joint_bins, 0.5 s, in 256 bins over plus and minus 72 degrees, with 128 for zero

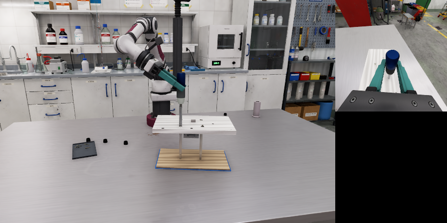R joints 23 34 79 27 96 40, 491 7 302, 27 78 -57, 94 -33 -1, 30. Camera 1274 -168 449, -95 15 -28, 16 99 -1

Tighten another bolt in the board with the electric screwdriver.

114 132 115 126 132 135 0
